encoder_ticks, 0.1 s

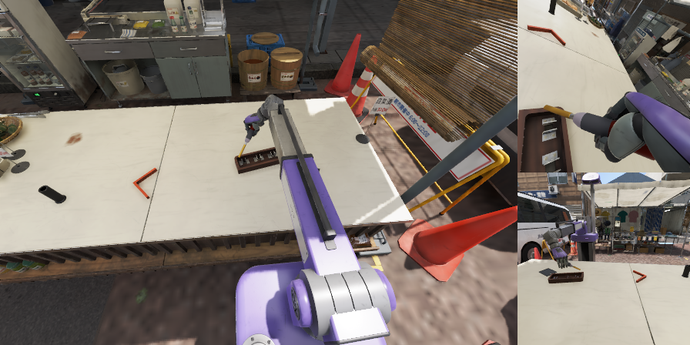R joints -3 85 245 32 -66 -60, 815 134 917, -5 0 -100, 57 82 -2, 5, tips 15 37 120, 21 61 122, 4 53 121, -12 53 120, -27 55 107. Torso joints 683. Base. Head -5 54. Camera 30 165 1653, 58 -5 -81, -9 -100 0
2019,3015,245,2407,1293,1363,5,15,37,120,21,61,122,4,53,121,-12,53,120,-27,55,107,683,0,0,2048,1991,2662

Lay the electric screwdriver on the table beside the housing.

2011,2992,226,2462,1337,1436,1,16,47,117,21,51,120,4,53,121,-12,53,120,-27,56,107,683,0,0,2048,1990,2662
